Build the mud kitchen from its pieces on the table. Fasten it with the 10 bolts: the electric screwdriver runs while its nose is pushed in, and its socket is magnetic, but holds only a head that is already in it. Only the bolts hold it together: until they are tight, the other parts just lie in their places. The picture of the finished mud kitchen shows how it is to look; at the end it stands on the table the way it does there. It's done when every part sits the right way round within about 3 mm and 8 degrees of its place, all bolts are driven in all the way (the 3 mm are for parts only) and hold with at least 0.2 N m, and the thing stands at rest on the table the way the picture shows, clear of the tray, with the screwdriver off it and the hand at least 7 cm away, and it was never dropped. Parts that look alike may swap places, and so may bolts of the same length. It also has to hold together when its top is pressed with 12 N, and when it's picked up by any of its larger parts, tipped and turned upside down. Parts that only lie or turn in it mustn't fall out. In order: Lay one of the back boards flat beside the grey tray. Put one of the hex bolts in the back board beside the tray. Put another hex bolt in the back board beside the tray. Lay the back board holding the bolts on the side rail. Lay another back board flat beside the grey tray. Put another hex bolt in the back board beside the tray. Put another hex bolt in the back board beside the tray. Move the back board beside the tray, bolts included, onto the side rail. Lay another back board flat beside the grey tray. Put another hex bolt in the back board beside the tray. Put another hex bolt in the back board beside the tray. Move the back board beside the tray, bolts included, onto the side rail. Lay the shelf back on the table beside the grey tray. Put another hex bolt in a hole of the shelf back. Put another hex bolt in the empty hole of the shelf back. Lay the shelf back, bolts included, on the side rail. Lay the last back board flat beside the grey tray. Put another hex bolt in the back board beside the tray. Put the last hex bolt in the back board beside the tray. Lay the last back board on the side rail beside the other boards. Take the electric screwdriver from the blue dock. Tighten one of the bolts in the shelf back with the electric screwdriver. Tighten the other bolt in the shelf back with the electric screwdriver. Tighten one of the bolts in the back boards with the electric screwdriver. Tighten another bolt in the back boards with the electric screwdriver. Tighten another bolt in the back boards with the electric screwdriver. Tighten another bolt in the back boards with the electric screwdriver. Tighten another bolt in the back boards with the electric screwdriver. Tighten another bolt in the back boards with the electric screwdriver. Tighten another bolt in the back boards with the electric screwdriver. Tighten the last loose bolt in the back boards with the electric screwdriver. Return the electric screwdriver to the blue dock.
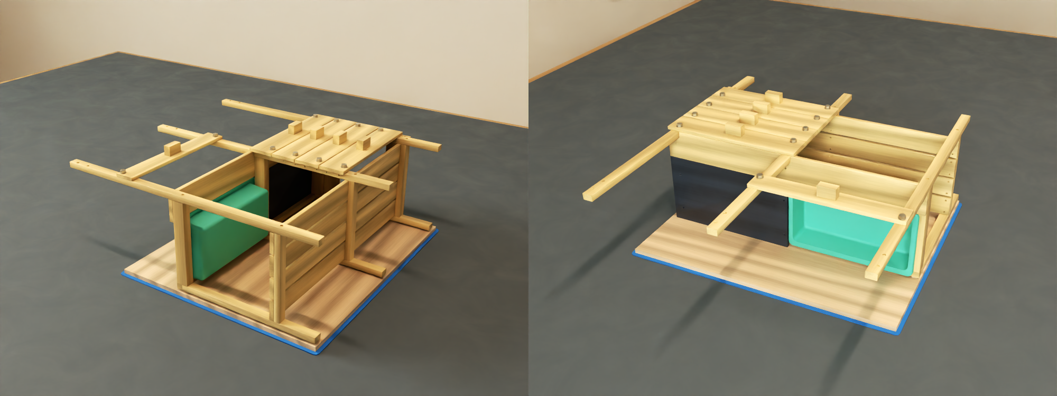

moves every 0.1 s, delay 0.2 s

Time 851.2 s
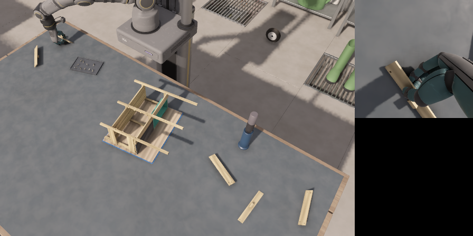C553 R345778590528570566472571436006t514532603i517551604m504549604e400687554

R500485501484500508500t499491502i500506501m500502500
R500485501483500507500
R501485501483500507500t499494500i500505500m500502500
R501487501485500506500t500496500e504486519
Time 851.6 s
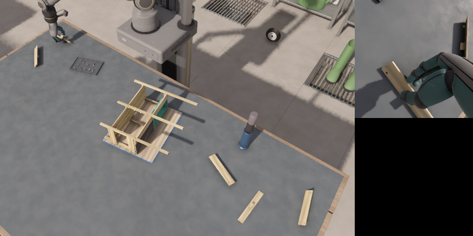C553 R344772590520585549466553422020t513525604i517556605m504559605e401677561

R501491501490500504500t500497500
Rt500498500
hold
hold
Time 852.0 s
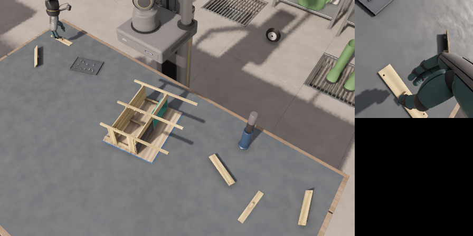C553 R345768590514593533463535414029t513519605i517560605m504561605e403671568

hold
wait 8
B494504500
B484511500
B476516500
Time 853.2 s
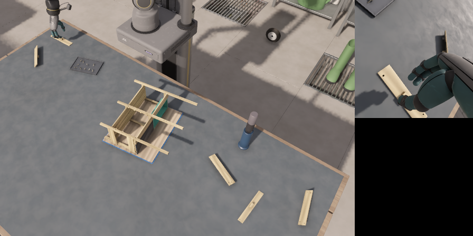C553 R345768590514594532463534414030t513518604i517561605m504561606e403671569

B476516500
B485510500
hold
hold
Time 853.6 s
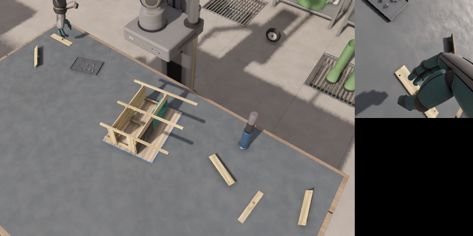C553 R354768594514594532463534414030t513518604i517561605m504561606e412671572

hold
hold
hold
hold
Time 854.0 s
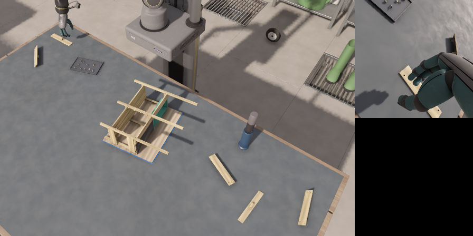C553 R355768594514594532463534414030t513518604i517561605m504561606e413671573

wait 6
Rt500497501i500503501m500497498
Rt500489502i499512502m500486490
Rt500480500i497521500m501479476
Rt500476498i496523498m502480464
Rt500481497i496517497m502490468
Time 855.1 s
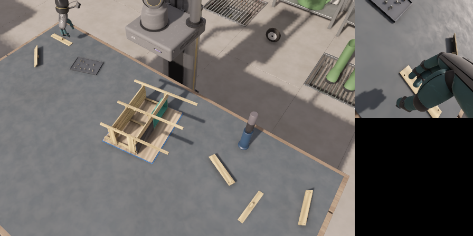C553 R355768594514594532463534414036t512512606i517568607m503552599e413671573

Rm501497482
Rm500500493
hold
hold
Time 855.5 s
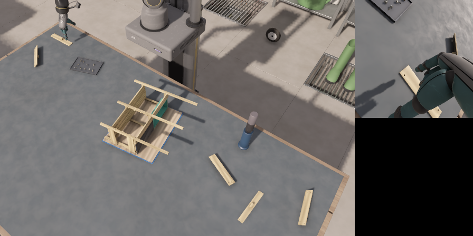C553 R355768594514594532463534414059t512490603i513588604m505537564e413671573

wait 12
Rt500506501i500498501
R500499500500503500500t500510499i500493500
R499498502499506501500t500513495i500488494
R498496504499512502500t500513488i500488489
R497495506498516503500t500511488i500489487
R496495507498520503500t501511492i501490492
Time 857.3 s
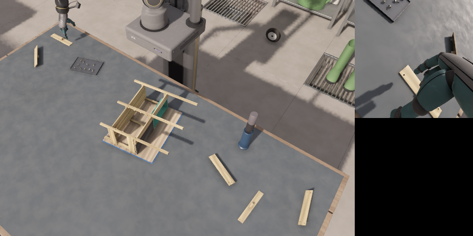C553 R355768594514594531462534414050t513497604i513582605m505537563e414671573

R495494508498521504500t501511496i501489496
R496494507498521504500t501509498i501490499
R496493507498521504500t500507499i500496500
R496493507498521504500t500503499i501497499m500500499
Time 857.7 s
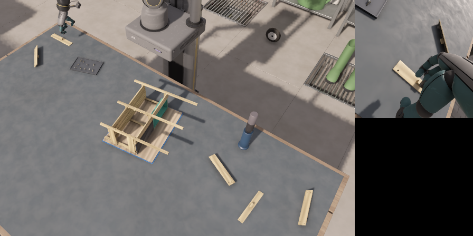C553 R354766597517595525441530425025t513514591i513565592m505537563e415669574

R497494507498521504500t500507498i501493497m500500497
R497494507498521504500t501509497i502490496
R498494508498521504500t501511496i502489496m500500497
R498495508498521504500t501506498i501494499m500500497
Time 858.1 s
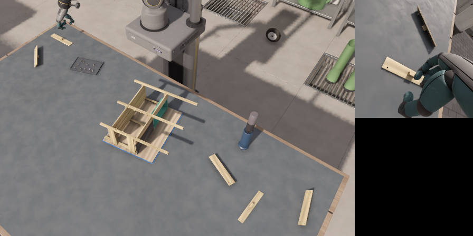C553 R353764599518597517421525443014t514521590i514558590m505537561e416666574

R498495508498521505500t500493503i499507504m500500502
R499496508498521505500i498510504m500500502e504494496
R499495509498521505500t500493503i499506503
R499495509498521504500t500495501i499504501m500500502
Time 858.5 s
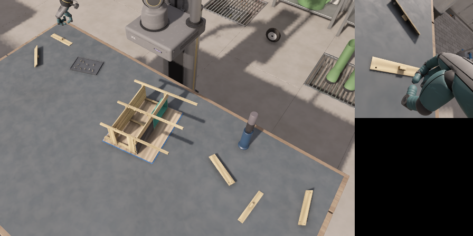C553 R352762602517598509408519466002t515529588i516550589m505537559e418663574

R499495509498520505500
R499495508498520505500
R500495508498520505500i500502500
R501495507499521505500i500501500
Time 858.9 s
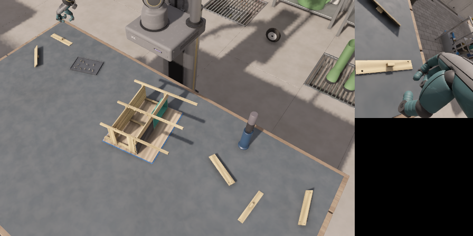C553 R352761605512599502401512492015t514520591i514558592m505537562e420660573

R500495505500520505500
R500496503501520505500
R500497501502519505500
R501497500502516504500
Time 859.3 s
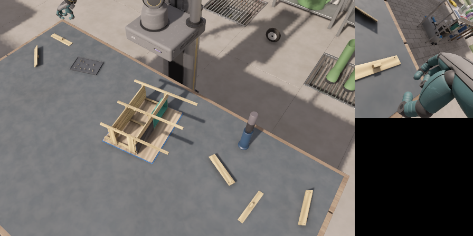C553 R352759608506600498402506517016t514519591i514560592m505537562e422658573

R501498499502511502500
R500498499501506501500
R500499499
hold
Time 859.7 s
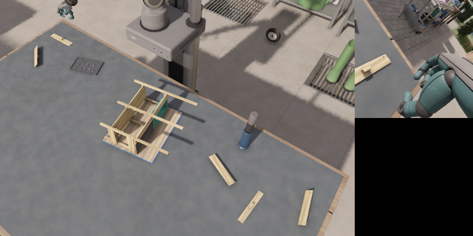C553 R352758608500600499407501537016t514519591i514560592m505537562e423656571

hold
R500500500501500500500
hold
hold
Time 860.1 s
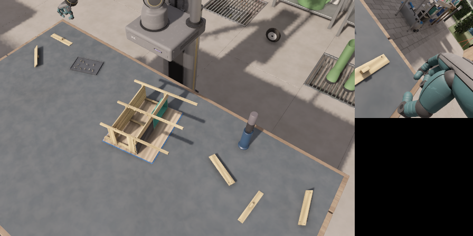C553 R352758608500600499408500540016t514519591i514560592m505537562e423656570

hold
hold
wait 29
R498499502498499499500
R497500505496497499500
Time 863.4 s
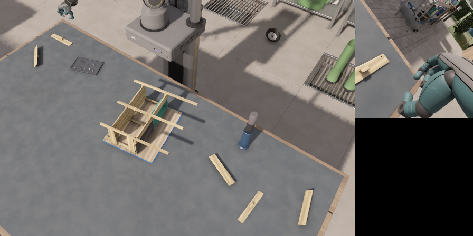C553 R352758608500600500408500540016t514519591i514560592m505537562e423656570

R491503506495496497500
R486509504495496495500
R483516496499499495500
R483523487503502498500
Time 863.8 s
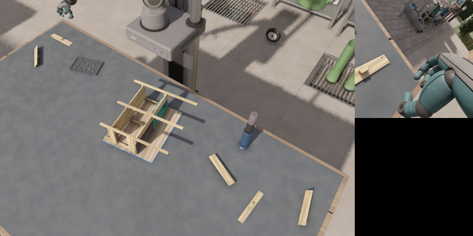C553 R350758610502600496407504536016t514519591i514560592m505537562e422657573

R487524479508506502500
R493522476511508505500e497505500
R498518474511509506500e500498511
R499515474508510506500
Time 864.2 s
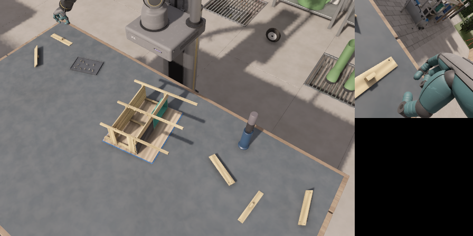C553 R345766605504600500408504539016t514519591i514560592m505537562e417665568

R495516475502510504500e495509499
R490517479496509501500
R490518487493506499500
R491516495493503499500
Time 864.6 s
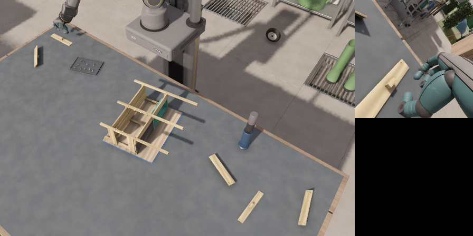C553 R344773596498600507414495551016t514519591i514560592m505537562e416666570

R494514499
R496513501498500500500
R498510500
R499508500
